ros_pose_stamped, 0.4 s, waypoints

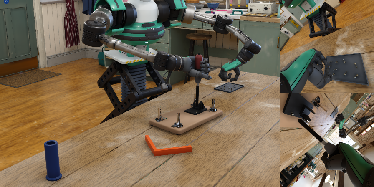R 671 -130 201, 86 50 -11, -51 83 -23, 0, tips 35 62 103, 20 36 70, 5 35 71, -9 30 67, -21 28 66. L 445 254 42, -4 6 -100, 79 61 0, 4, tips 17 -33 106, 18 -60 108, 6 -43 74, -10 -40 66, -21 -39 59. Base. Camera 1634 -1264 594, -75 59 -31, 62 78 -1
right_pose: {position: {x: 0.6709, y: -0.1295, z: 0.2012}, orientation: {x: -0.278, y: 0.690, z: 0.097, w: 0.662}}
right_gripper: {position: 0.0000}
right_thumb: {thumb_x: 0.0349, thumb_y: 0.0623, thumb_z: 0.1030}
right_index: {index_x: 0.0198, index_y: 0.0360, index_z: 0.0699}
right_middle: {middle_x: 0.0054, middle_y: 0.0351, middle_z: 0.0705}
right_ring: {ring_x: -0.0088, ring_y: 0.0300, ring_z: 0.0672}
right_little: {little_x: -0.0213, little_y: 0.0283, little_z: 0.0659}
left_pose: {position: {x: 0.4445, y: 0.2537, z: 0.0420}, orientation: {x: -0.442, y: -0.896, z: -0.016, w: 0.031}}
left_gripper: {position: 0.0037}
left_thumb: {thumb_x: 0.0174, thumb_y: -0.0331, thumb_z: 0.1061}
left_index: {index_x: 0.0182, index_y: -0.0605, index_z: 0.1078}
left_middle: {middle_x: 0.0060, middle_y: -0.0433, middle_z: 0.0742}
left_ring: {ring_x: -0.0099, ring_y: -0.0402, ring_z: 0.0662}
left_little: {little_x: -0.0212, little_y: -0.0392, little_z: 0.0594}
base: {forward: 0.0000, left: 0.0000, turn_left: 0.000}

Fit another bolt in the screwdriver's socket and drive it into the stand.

right_pose: {position: {x: 0.6706, y: -0.1295, z: 0.2018}, orientation: {x: -0.278, y: 0.691, z: 0.097, w: 0.660}}
right_thumb: {thumb_x: 0.0344, thumb_y: 0.0651, thumb_z: 0.1019}
right_index: {index_x: 0.0206, index_y: 0.0433, index_z: 0.0562}
right_middle: {middle_x: 0.0047, middle_y: 0.0417, middle_z: 0.0552}
right_ring: {ring_x: -0.0103, ring_y: 0.0403, ring_z: 0.0495}
right_little: {little_x: -0.0214, little_y: 0.0393, little_z: 0.0469}
left_pose: {position: {x: 0.4399, y: 0.2550, z: 0.0386}, orientation: {x: -0.431, y: -0.902, z: -0.016, w: 0.031}}
left_thumb: {thumb_x: 0.0174, thumb_y: -0.0329, thumb_z: 0.1061}
left_index: {index_x: 0.0181, index_y: -0.0604, index_z: 0.1072}
left_middle: {middle_x: 0.0060, middle_y: -0.0430, middle_z: 0.0742}
left_ring: {ring_x: -0.0099, ring_y: -0.0402, ring_z: 0.0656}
left_little: {little_x: -0.0211, little_y: -0.0392, little_z: 0.0595}
base: {forward: 0.0001, left: -0.0002, turn_left: 0.000}
